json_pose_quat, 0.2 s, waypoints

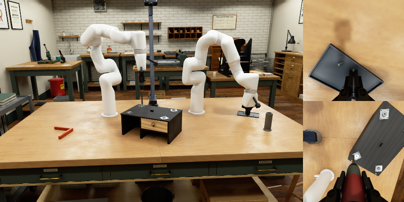R 286 -84 319, 0 2 -100, 100 4 0, 36. L 161 682 29, -7 -1 -100, 20 -98 0, 3. Camera 1756 -84 585, -96 4 -27, 5 100 -1
{"right": {"position": [0.286, -0.084, 0.319], "rotation": [0.008, -0.694, -0.720, -0.009], "gripper": 0.036}, "left": {"position": [0.161, 0.682, 0.029], "rotation": [0.004, 0.994, 0.100, -0.034], "gripper": 0.003}}

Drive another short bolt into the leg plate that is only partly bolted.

{"right": {"position": [0.287, -0.081, 0.319], "rotation": [0.003, -0.694, -0.720, -0.007], "gripper": 0.000}, "left": {"position": [0.163, 0.681, 0.027], "rotation": [0.004, 0.994, 0.099, -0.035], "gripper": 0.000}}
